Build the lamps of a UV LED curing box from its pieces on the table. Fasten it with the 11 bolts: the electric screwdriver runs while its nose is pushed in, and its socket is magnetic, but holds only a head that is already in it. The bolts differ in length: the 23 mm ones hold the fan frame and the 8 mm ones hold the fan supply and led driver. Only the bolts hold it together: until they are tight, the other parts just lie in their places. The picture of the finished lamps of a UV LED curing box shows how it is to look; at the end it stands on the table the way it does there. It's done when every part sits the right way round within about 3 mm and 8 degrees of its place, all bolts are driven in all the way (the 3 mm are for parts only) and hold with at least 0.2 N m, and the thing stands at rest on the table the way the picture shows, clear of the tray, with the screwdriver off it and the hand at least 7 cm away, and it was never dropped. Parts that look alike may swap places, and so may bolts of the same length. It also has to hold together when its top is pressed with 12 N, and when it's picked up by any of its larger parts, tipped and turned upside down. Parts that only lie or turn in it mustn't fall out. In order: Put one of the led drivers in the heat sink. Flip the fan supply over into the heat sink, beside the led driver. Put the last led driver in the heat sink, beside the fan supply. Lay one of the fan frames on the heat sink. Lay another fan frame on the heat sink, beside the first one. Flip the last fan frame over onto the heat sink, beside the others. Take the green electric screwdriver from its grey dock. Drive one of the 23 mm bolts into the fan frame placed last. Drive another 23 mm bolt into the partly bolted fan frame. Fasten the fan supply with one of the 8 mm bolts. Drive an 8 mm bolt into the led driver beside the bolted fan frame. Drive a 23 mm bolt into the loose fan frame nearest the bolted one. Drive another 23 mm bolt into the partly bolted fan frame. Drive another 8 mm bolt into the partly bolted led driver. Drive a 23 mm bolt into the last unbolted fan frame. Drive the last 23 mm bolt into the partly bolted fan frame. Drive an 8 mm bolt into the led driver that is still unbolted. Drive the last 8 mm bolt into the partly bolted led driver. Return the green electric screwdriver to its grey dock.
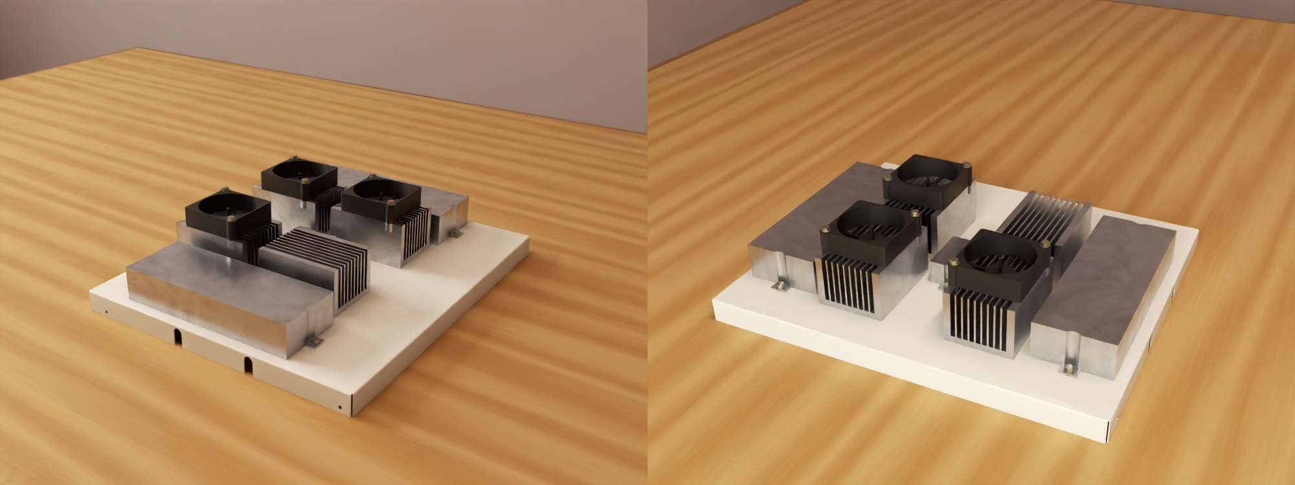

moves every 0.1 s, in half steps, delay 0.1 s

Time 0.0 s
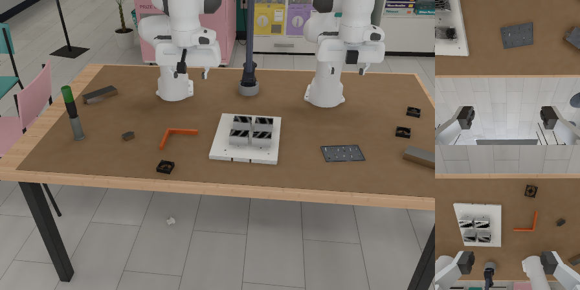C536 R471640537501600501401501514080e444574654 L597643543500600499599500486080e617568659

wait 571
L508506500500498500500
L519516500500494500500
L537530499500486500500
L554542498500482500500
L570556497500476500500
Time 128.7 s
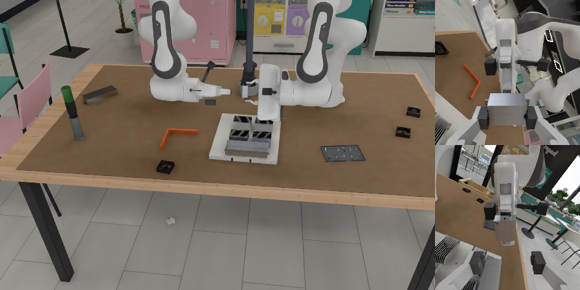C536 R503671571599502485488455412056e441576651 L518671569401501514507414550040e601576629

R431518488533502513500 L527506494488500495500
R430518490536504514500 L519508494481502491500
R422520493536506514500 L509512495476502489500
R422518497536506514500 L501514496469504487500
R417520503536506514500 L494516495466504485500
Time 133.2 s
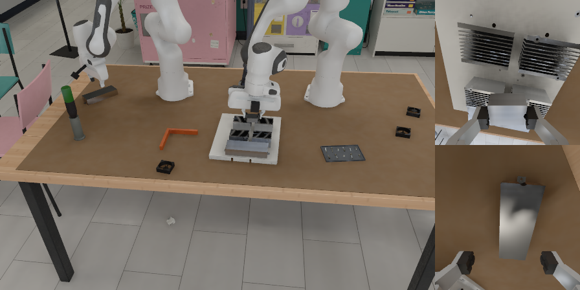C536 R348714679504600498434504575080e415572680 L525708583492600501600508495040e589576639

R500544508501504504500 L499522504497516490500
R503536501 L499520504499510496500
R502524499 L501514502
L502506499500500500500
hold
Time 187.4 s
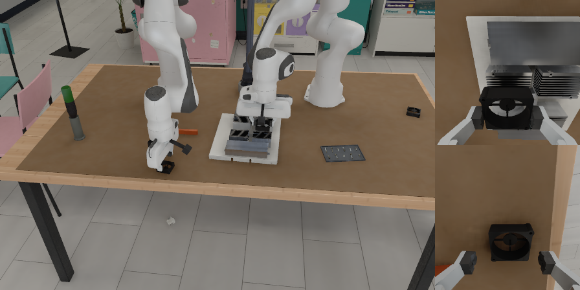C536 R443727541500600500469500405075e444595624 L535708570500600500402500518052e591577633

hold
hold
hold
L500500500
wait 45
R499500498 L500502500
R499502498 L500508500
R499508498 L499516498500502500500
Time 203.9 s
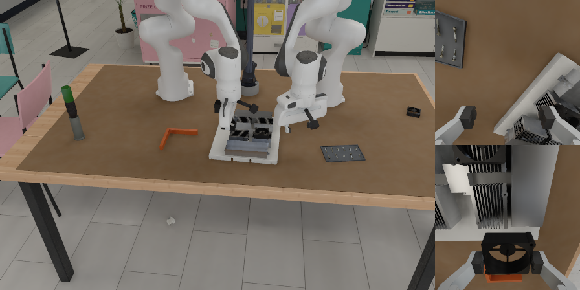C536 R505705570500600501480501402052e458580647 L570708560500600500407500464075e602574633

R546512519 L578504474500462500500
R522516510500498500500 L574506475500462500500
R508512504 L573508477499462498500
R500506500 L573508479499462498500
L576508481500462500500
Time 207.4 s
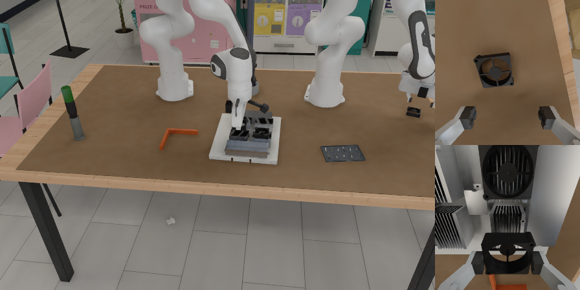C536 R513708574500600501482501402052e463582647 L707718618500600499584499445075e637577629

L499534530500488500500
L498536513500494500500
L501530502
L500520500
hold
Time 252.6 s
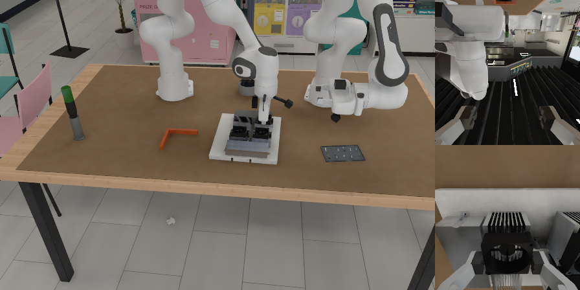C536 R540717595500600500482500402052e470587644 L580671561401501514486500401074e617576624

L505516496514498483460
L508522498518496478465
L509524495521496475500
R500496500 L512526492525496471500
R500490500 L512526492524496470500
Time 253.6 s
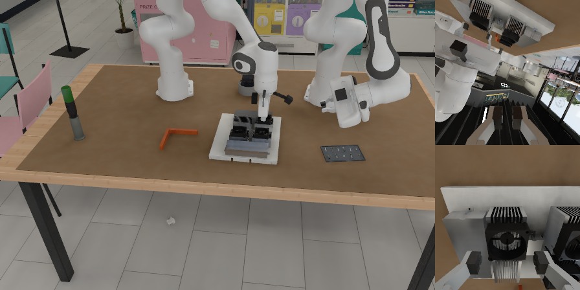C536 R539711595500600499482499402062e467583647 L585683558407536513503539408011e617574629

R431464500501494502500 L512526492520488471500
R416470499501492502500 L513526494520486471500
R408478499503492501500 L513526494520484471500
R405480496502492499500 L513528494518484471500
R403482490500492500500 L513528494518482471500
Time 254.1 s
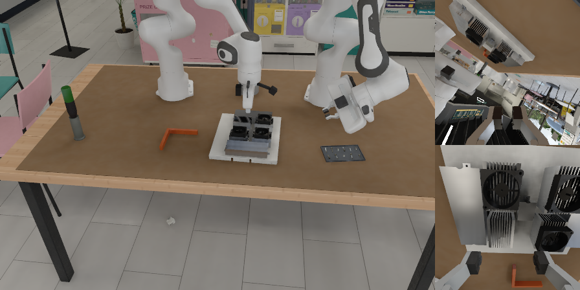C536 R521702595500600499487499401062e457575658 L589690556418556511526553419011e616573631

R404482480501492502500 L513526494518482471500
R405480471501492502500 L513526494516480472500
R407480462501492502500 L513526494516480470500
R407478458501492502500 L511526495514478471500
R407480456501492502500 L511524495514478472500
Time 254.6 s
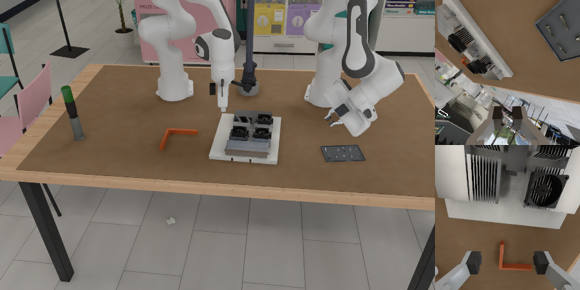C536 R496696589500600499495499400062e449571667 L592697554433574509553555436011e614573632

R407480458500494500500 L513526496514478472500
R407482464500494500500 L515526493512476471500
R406482468501494502500 L515528493510476472500
R406484473501494502500 L515528493509476474500
R405484477501494502500 L513528494509474474500
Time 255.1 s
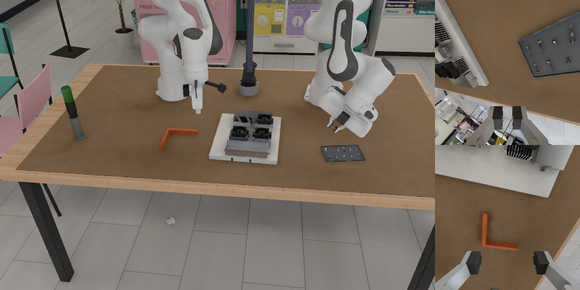C536 R472691579500600500503500400062e444570669 L596704553452588506578545456011e611574631

R402484482500494500500 L513526494506474473500
R399484485500494500500 L513526494506474473500e473508487
R399486492501494502500 L513526494506472473500
R400486495499494503500 L515526493504472474500
R399486500500494500500 L515526493502472474500
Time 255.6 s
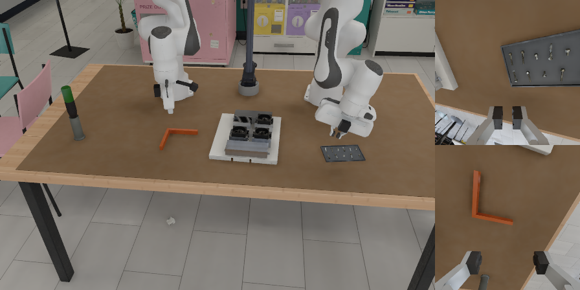C536 R446687575500600500509500400062e439569672 L599711551473596503594527481011e606576627

R401486506500494500500 L515526493501472475500
R402484509501494502500 L513528494499474475500
R404482515501494502500 L511530495499476477500
R403482518501494502500 L509532495499482484500
R402482522500494500500 L505534496499488490500
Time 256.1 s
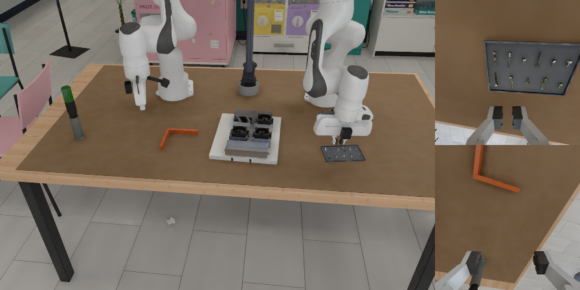C536 R420683576500600500516500401062e436569675 L603718549495600500600505506011e597580622

R403482526500494500500 L504532499500494494500
R407482531500494500500 L502522499
R413482535501494502500 L502512499
R412484540501494502500
R411482542501492502500
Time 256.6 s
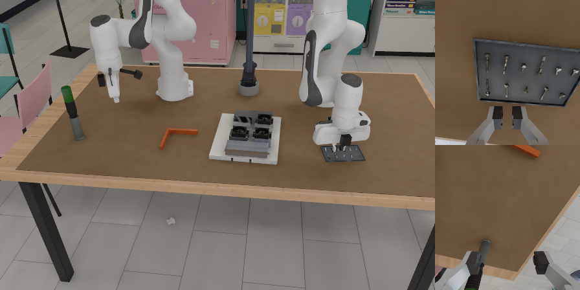C536 R395679584501600500522500402062e433569680 L604724548500600500599500512011e593584618

R412482546500492500500 L500500500
R414480541500492500500
R411480532501492502500
R408478522501492502500
R406478514502492499500
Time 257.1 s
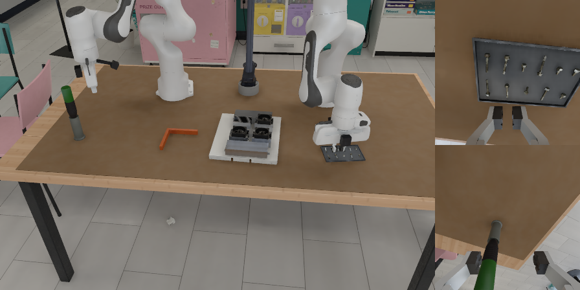C536 R372674594500600499530499405062e430569683 L604725548500600500599500511011e593584617

R408478508500494500500
R415484503501494502500
R431486500501496502500
R452492500
R473494500500498500500
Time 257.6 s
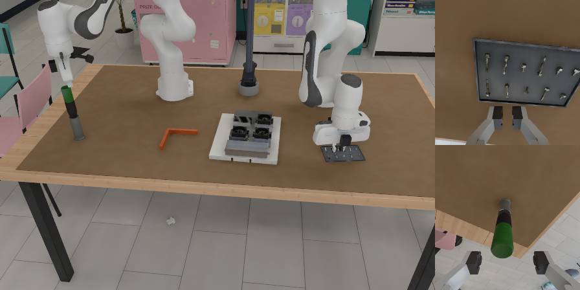C536 R350669596501600500536500407062e425570675 L604725548500600500599500511011e593584617

hold
R498500501
hold
hold
hold
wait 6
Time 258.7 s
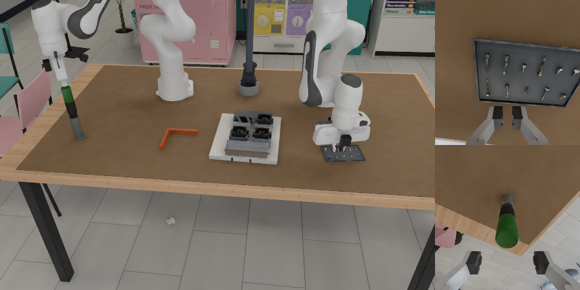C536 R346668596501600500537500407062e424570673 L604725548500600500599500511011e593584617

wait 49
R500504500 L500504500
R499510498 L500510500
R499520498 L501518502
R498528501 L501526502500498500500
R498534501 L500528500
R498534501 L499524498
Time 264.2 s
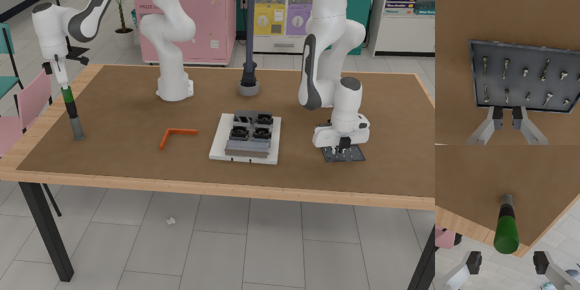C536 R346672596501600500537500407062e424571671 L604728549500600500599500512011e592586615

R500530500 L499516498
R501526502 L500510500
R500522500 L500506500
R500520500
R500516500 L500502500
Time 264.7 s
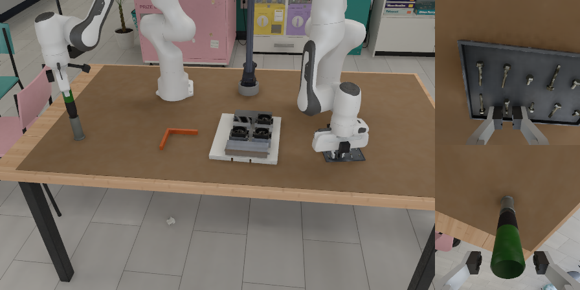C536 R346679596501600500537500407062e422572667 L604732548500600500599500512011e591589611

R500510500
hold
hold
R500500500500500500460
R500500500500500500460
R500500500500500500460
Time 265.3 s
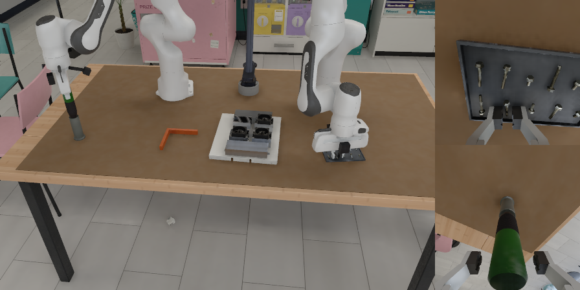C536 R346682596501600500537500407062e422572666 L604732548500600500599500512011e591589611

R500500500500500500460
R500500500500500500460
R500500500500500500490
R500500500500500500490
R500500500500500500490
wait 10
L500500500500500500497
L500500500500500500507
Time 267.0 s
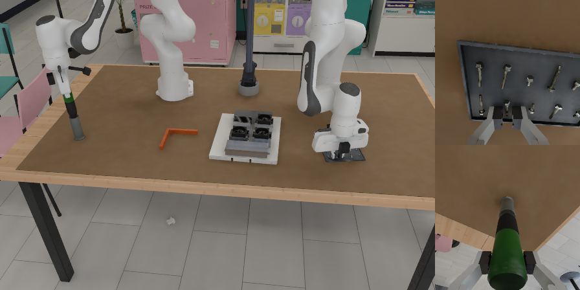C536 R346682596501600500537500407037e422572666 L604732548500600500599500512011e591589611

L500500500500500500497
hold
hold
hold
hold
hold
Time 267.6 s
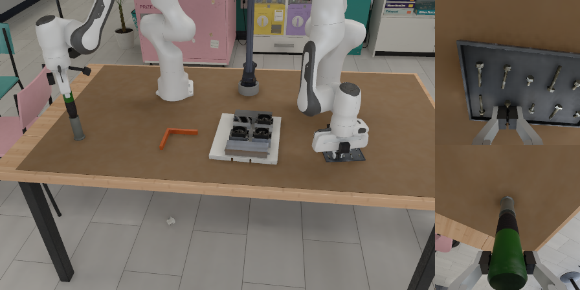C536 R346682596501600500537500407037e422572666 L604732548500600500599500512002e591589611

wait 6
L500498500
L498494501
L498486501
L499472503
L499458503501498504500
L495452504502492508500
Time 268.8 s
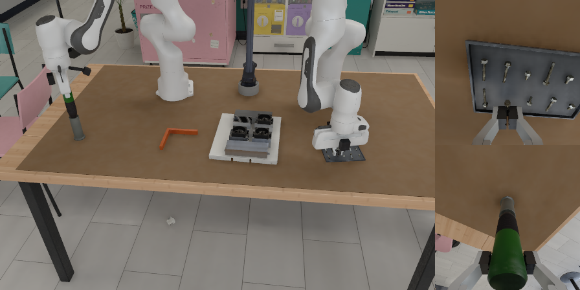C536 R346682596501600500537500407037e422572666 L603728549500600500599500512002e591587614

L493458504504488513500
L489472505507482521500
L490484507508478527500
L490488507509476529500
L490490509509476529500
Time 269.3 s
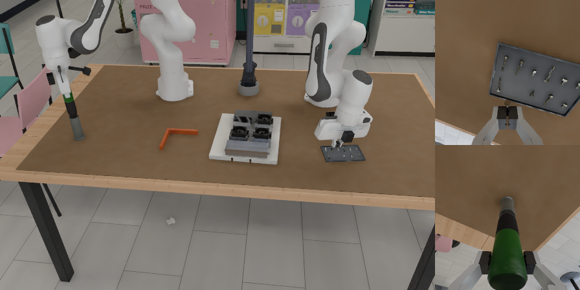C536 R346682596501600500537500407037e422572666 L601720550483598503595516527002e599581620

L488490510511476528500
L488492510513478529500
L490492507513478529500
L488492508515478529500
L486490509517478528500
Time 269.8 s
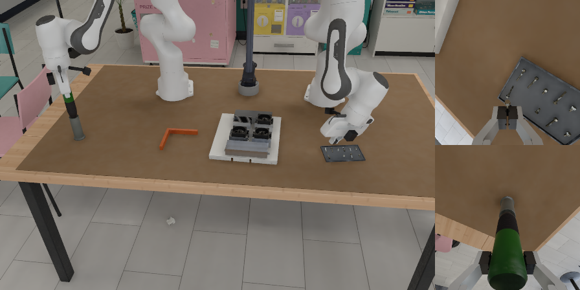C536 R346682596501600500537500407037e422572666 L598718553457590507580534549002e604580620

L488492510517480528500
L490492509517480528500
L489492512519480528500
L489490512521482527500
L489490512523484526500e505510482
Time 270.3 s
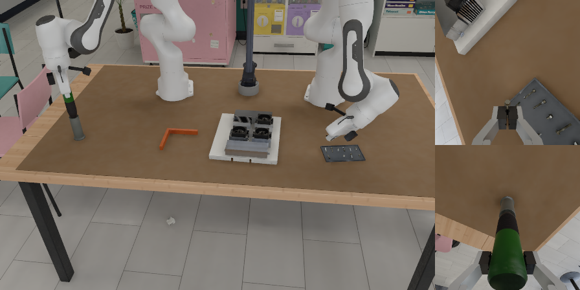C536 R346682596501600500537500407037e422572666 L595716556435575510559542569002e608580617

L491490511523484526500
L489492512523484528500
R500500500 L492492513523484528500
L490490514525486528500
L492490513525488526500
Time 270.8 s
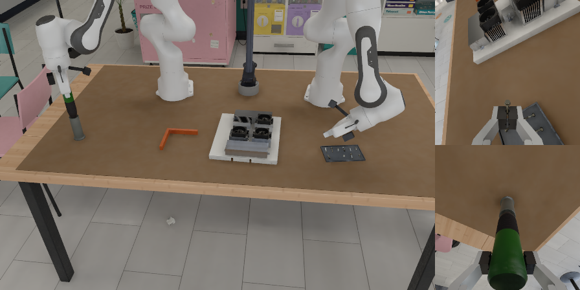C536 R346682596501600500537500407037e422572666 L592713559417555512538538584002e610583613

L490492514525490526500
L490492514527490527500
L490492514527492527500
L491490511527494527500
L489490512527494527500
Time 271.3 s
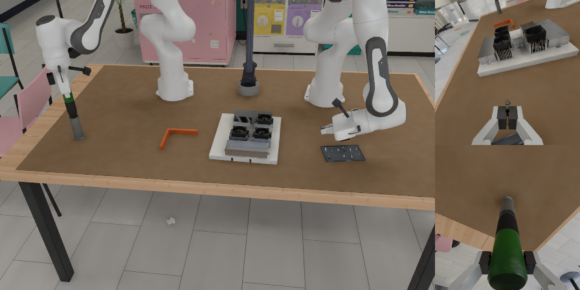C536 R346682596501600500537500407037e422572666 L589711562406531515522523595002e613588606

L491490511527494527500
L488490510527496527500
L486492509524498524500
L480494508520498519500
L473496506512498513500
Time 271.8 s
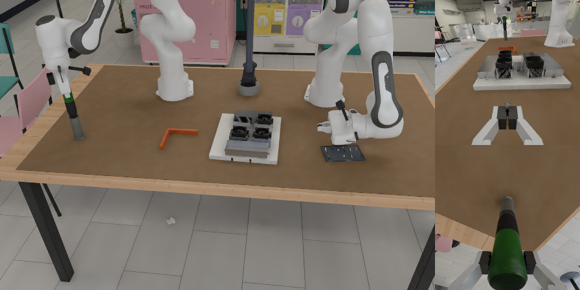C536 R346682596501600500537500407037e422572666 L586708565401506515515504599002e616595599

L473498506506498506500
L478500505
L486498502501500502500
hold
hold
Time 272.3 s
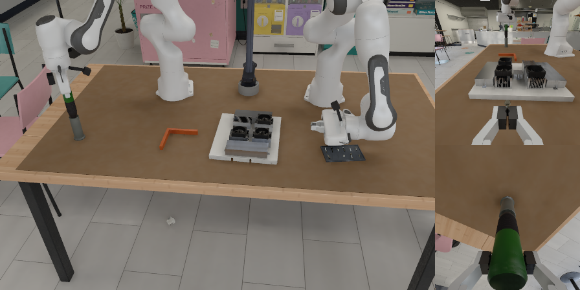C536 R346682596501600500537500407037e422572666 L580708566401500514514500599002e615596598

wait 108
L499502503
L499504504502500499500e508500500
L500508506504500499500e525500499
L502508506504500501500e544500501
L499506504e556500504
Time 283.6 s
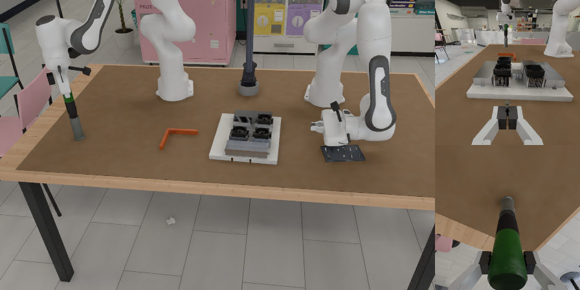C536 R346682596501600500537500407037e422572666 L580709567401500515515499599002e617597598

Le559498509
L499496498e559496513
L501492496497500499500e553494517
L502490493496500499500e545494517
L502492493e531496513
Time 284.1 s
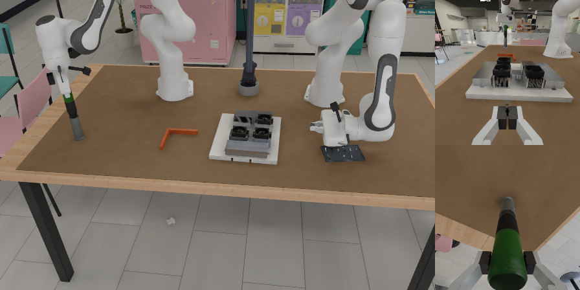C536 R346682596501600500537500407037e422572666 L580709567401500515515499599002e632596600

L501496496497500499500
hold
hold
hold
L500500500
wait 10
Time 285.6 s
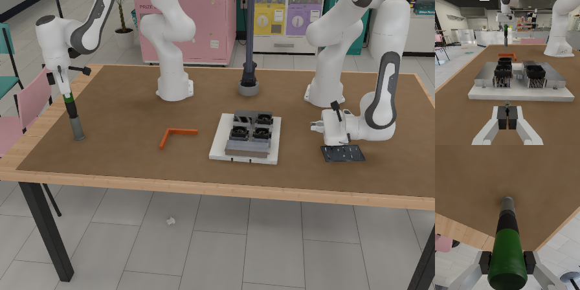C536 R346682596501600500537500407037e422572666 L580708566401500515515500599002e636596601

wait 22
R500496500
R500492500
R500482500
R500468500
R500450500
R500436500
R499424498
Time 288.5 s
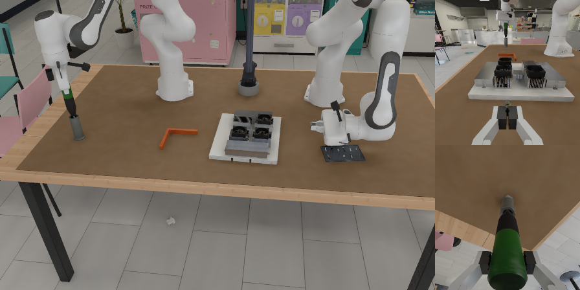C536 R346676596501600500537500407037e423571669 L580708566401500515515500599002e636596601

R499420498
R501418497
R506420498500502500500
R524434497500506500500
R544450495500508500500
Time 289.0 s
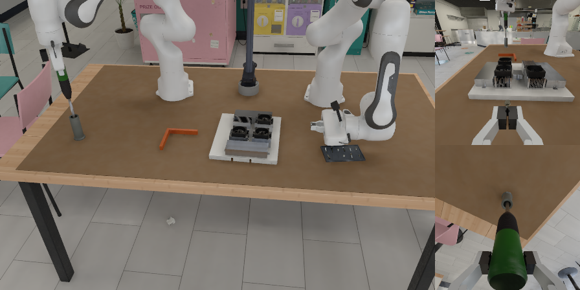C536 R346656596501600500536500407037e426570678 L580708566401500515515500599002e636596601

R568470489500512500500
R586484486500516500500
R598496484500518500500
R600498486500520500500
R599498482500520500500
